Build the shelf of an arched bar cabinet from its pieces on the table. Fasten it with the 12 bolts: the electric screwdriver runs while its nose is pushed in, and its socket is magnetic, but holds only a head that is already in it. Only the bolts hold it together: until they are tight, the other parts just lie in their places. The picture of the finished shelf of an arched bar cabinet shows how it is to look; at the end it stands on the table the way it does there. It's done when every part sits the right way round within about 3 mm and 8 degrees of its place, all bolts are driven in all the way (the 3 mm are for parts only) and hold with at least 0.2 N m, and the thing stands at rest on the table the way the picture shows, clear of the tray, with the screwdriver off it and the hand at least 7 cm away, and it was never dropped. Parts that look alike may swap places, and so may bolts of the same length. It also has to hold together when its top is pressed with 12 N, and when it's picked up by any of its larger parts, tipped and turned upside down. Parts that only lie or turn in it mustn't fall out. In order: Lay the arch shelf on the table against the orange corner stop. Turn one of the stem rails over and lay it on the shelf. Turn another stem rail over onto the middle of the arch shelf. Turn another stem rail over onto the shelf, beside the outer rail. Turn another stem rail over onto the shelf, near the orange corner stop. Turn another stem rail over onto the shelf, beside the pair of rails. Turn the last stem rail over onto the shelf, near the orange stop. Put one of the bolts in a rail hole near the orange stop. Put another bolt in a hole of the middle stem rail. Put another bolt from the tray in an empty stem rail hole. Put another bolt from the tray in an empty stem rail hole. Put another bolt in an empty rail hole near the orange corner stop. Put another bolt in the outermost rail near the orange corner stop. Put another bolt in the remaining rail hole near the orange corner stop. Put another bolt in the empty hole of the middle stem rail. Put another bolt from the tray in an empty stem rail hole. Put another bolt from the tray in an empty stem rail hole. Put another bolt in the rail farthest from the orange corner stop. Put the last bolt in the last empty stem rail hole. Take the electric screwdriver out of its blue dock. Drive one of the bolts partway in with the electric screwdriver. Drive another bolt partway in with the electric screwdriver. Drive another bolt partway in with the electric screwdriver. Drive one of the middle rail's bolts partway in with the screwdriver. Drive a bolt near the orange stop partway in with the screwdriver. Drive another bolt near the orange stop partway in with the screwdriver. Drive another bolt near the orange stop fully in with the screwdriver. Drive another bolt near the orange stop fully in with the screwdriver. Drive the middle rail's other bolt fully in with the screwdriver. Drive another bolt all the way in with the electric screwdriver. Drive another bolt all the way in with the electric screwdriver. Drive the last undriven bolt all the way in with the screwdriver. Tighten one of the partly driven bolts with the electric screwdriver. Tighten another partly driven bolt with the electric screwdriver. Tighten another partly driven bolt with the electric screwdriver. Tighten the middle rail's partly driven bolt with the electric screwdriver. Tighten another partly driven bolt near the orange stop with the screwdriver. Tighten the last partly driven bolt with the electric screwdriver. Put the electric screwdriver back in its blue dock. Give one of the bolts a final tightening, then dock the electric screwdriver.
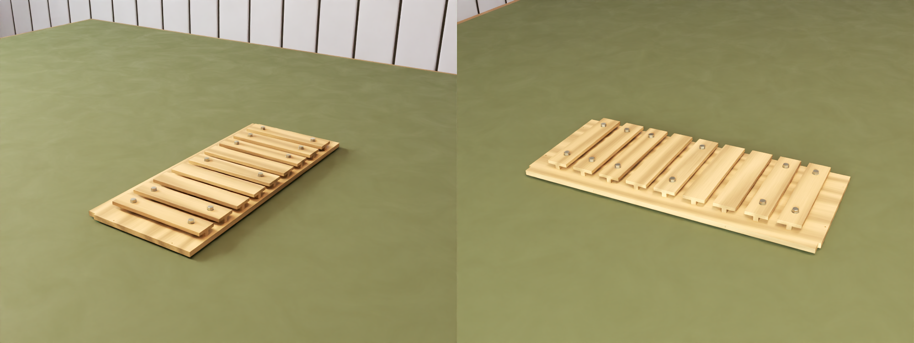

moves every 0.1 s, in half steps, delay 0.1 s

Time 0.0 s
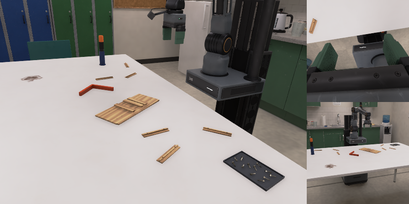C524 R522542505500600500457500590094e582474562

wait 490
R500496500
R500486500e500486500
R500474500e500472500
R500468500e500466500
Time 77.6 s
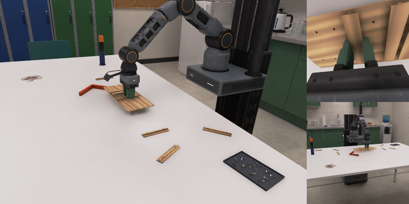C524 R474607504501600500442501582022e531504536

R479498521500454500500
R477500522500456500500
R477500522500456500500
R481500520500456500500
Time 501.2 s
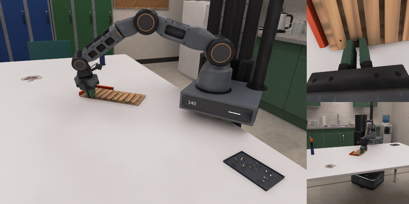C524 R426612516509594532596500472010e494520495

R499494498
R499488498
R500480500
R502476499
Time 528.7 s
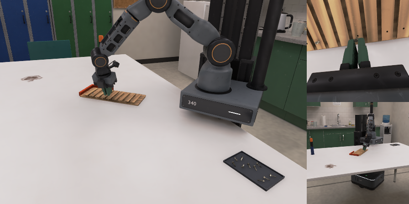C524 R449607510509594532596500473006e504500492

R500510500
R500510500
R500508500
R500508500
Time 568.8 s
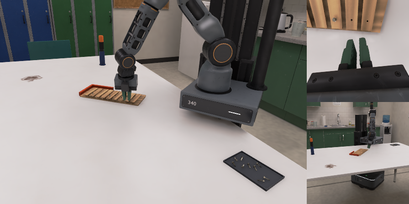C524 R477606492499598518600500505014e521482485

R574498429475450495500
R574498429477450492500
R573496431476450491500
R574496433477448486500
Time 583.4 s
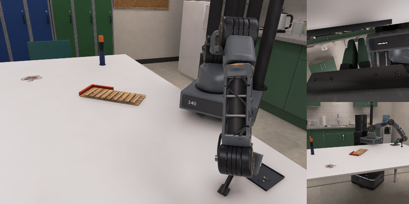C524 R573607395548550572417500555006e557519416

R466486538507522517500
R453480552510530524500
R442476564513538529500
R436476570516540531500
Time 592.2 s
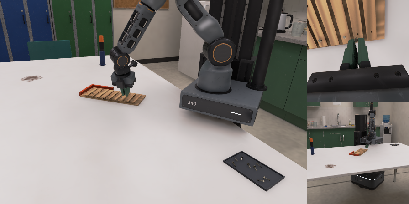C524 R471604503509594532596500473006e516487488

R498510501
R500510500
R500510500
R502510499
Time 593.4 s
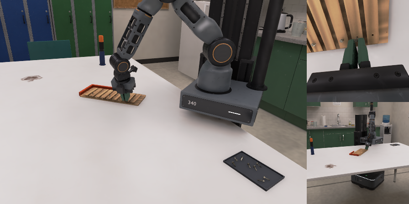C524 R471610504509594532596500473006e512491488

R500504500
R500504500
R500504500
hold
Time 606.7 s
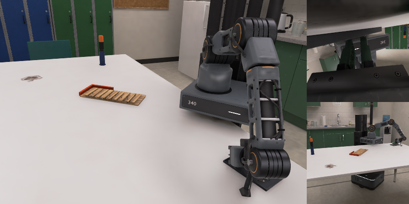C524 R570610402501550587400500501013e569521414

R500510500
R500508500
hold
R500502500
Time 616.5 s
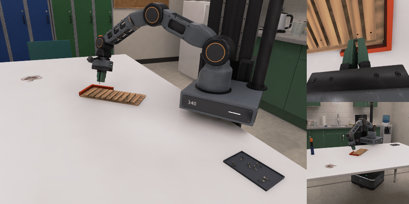C524 R433603541491594468404500527006e504515523

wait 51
R500502500
R500504500
R500508500
R500510500
R500510500
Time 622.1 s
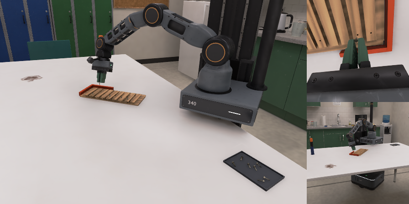C524 R433605541491594468404500527006e504516523

R500510500
R502510499
R502510499
R502510499
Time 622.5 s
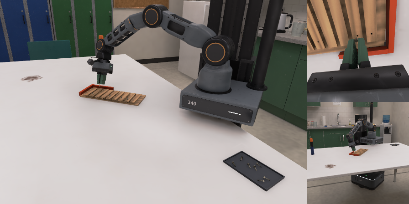C524 R434607541491594467404500527006e503517523

R500510500
R500510500
R500510500
R500508500
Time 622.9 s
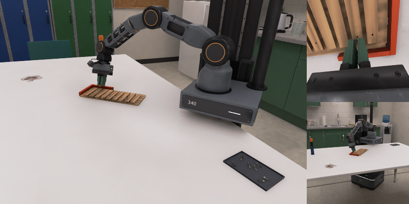C524 R434609541491594468404500527006e503519523

R500506500
R500506500
hold
R500504500
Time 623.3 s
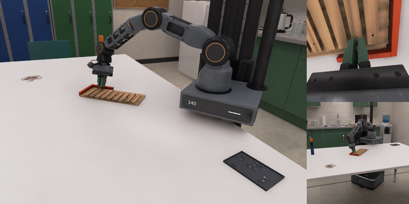C524 R433610541491594468404500527006e503519523

R500504500
R500504500
R500504500
R500504500
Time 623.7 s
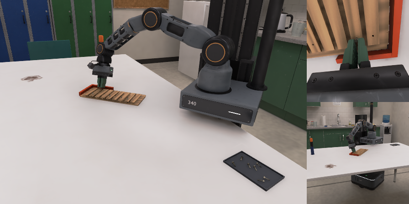C524 R434611541491594468404500527006e502520523

R500504500
hold
hold
hold
R502500499
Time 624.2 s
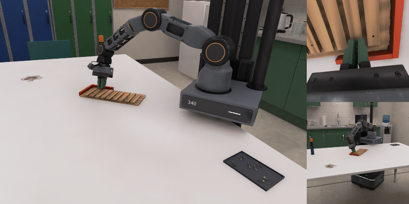C524 R434612541491594468404500527006e502520524

hold
R500500500
hold
hold
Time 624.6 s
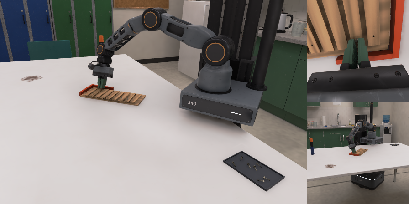C524 R434612541491594468404500527006e502520524

hold
hold
hold
hold
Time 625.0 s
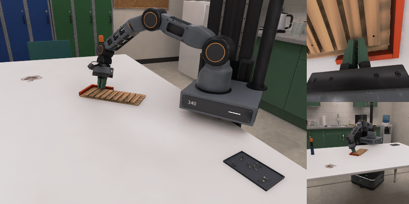C524 R434612541491594468404500527006e502520524

hold
hold
hold
hold
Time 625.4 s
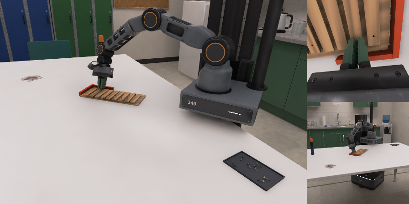C524 R434612541491594468404500527006e502520524

R500500500500500500514
R500500500500500500505
hold
hold
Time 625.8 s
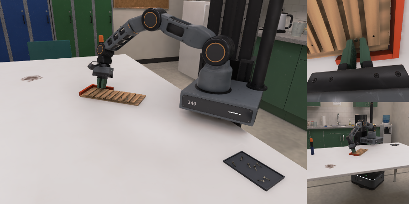C524 R434612541491594468404500527011e502520524

hold
hold
hold
hold
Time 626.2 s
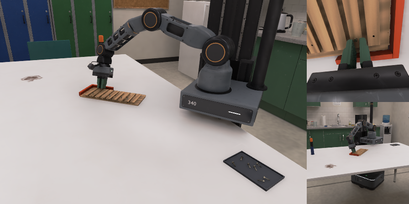C524 R434612541491594468404500527011e502520524

R500498500
R500494500
R500488500
R500480500
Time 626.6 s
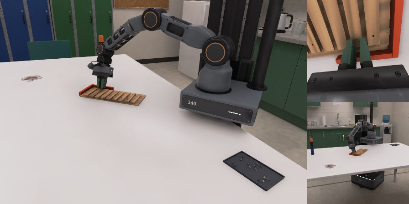C524 R434611541490594468404500527011e503520523

R500476500
R502480499
R503486497
R508492491501502498500
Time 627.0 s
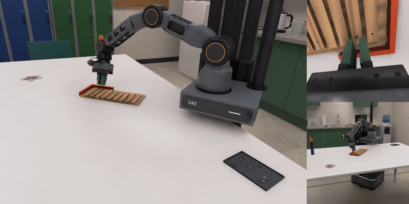C524 R434607541491594468404500527011e504517523

R518496482503506495500
R534498467503510491500
R548496452504514486500
R561494439505516484500
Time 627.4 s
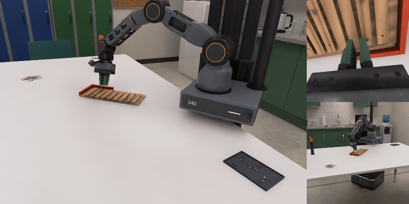C524 R441606534495595470406505534011e506509519

R569492431507518481510
R572492428507520481500
R572494428506520479500
R572496428506520479500
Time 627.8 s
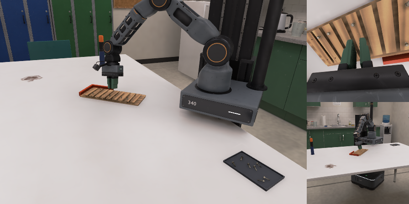C524 R456604519504597475414516548016e511496510

R572496428506520479500
R571496426506520479500
R571496426506520479500
R572496428506520479500
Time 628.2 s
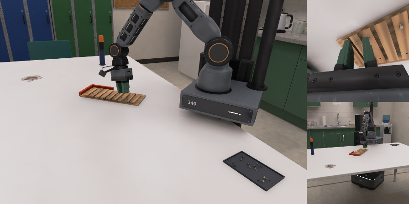C524 R472604503515597479425525562021e515489501

R572496428506520479500
R569498426506520479500
R568498427506520479500
R568496427506520479500
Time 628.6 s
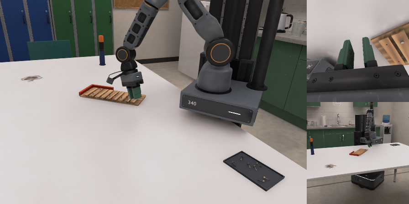C524 R488603487526595481440531574021e519484493

R568496427506520479500
R569496426506520479500
R569496426505520482500
R569496426505520482500
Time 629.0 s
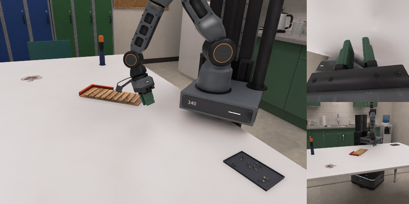C524 R503602471537591481457535583021e523481484

R568496427506520479500
R567496425506520479500
R567498425504522480500
R567498425504522480500
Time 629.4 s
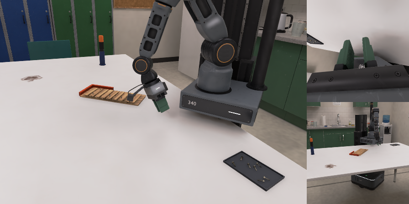C524 R518602455547586479475535590021e526481475

R567496425506520479500
R566496423506520479500
R566496423504522480500
R566498423504522480500
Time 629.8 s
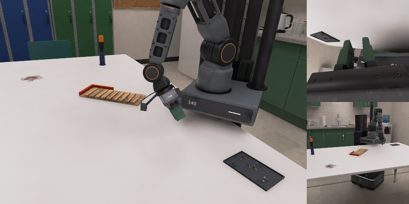C524 R533601439555580476495532595021e530481466

R566498423504520480500
R566498421504520480500
R564500422504522480500
R562502422504522480500
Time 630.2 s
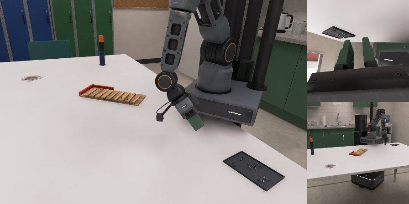C524 R548601422562572471514527595021e534484455

R564502422504522478500
R564502424504520480500
R564504424506520479500
R566504423506522479500
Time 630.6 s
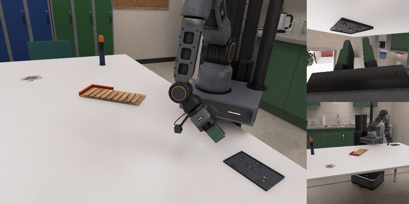C524 R562602406568564465531518593021e540488444

R564506422504522480500
R564506424504522480500
R561506425504520480500
R559506427503520482500
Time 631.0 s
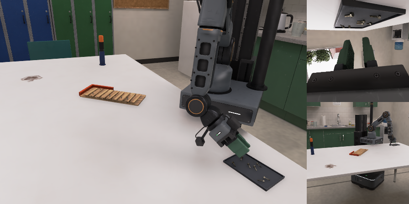C524 R576603391571556457547508588021e549493434

R553508435504518484500
R541510450502514487500
R525514465501510491500
R511518480
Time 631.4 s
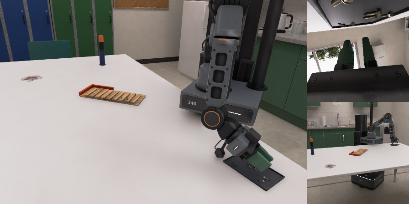C524 R586605380571551451557500582021e555499427

R504518493499502498500
hold
R499502498
hold
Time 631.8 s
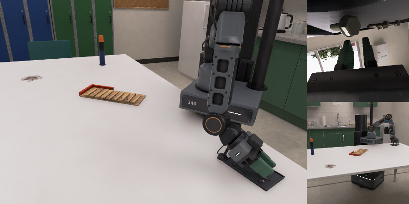C524 R586608379571550450557500582021e555501426

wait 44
R501500502500500500492
R499502502500502500500
R497504503500506500500
R494506506500508500500
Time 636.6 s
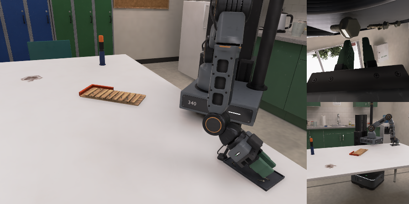C524 R586608379570550449559500581013e555501426

R494506508498508501500
R496506507498506501500
R497506505500504500500
R499508502
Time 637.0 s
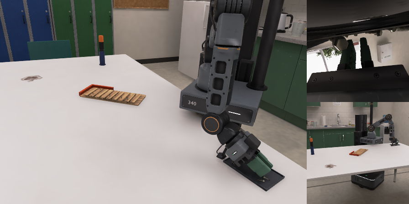C524 R585610381567550445563500578013e555502425

R500508500
R500508500
R500506500
hold
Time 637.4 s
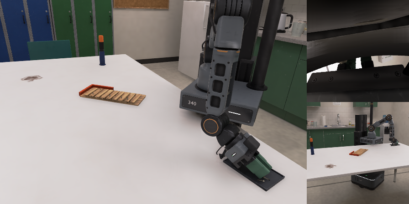C524 R585611381567550445563500578013e555503424

R502500499
R504500499
R505500496
R505500496
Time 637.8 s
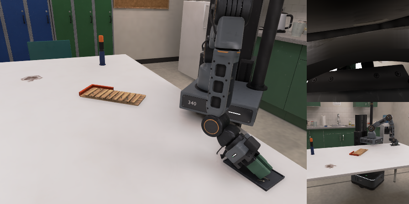C524 R586611380567550445563500578013e555503424

R505500496
R505500496
R505500496
hold
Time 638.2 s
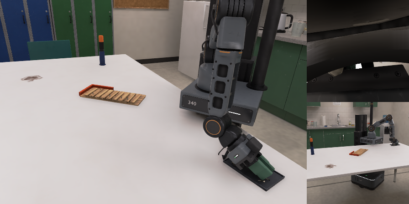C524 R587611380567550445563500578013e556503424

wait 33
R500500500500500500487
hold
hold
hold
hold
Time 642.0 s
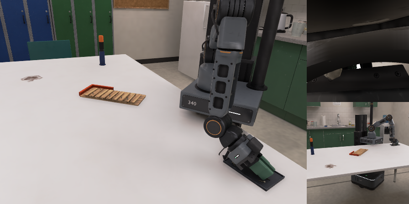C524 R587611379567550445563500578006e556503424

hold
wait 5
R500494500
R500484500
R500478500
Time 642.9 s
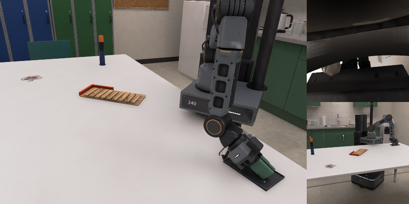C524 R587610379567550445563500578006e556502425

R500476500
R495482504
R488490510502502501500
R474494523507504502500
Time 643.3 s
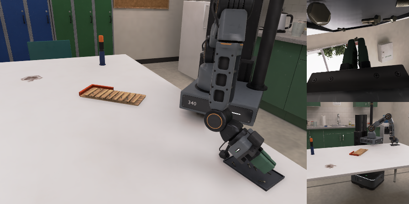C524 R586606380567550445563500577006e556498427

R459494536509506503500
R443492547512508505500
R433488554517510507500
R428488560517510507500
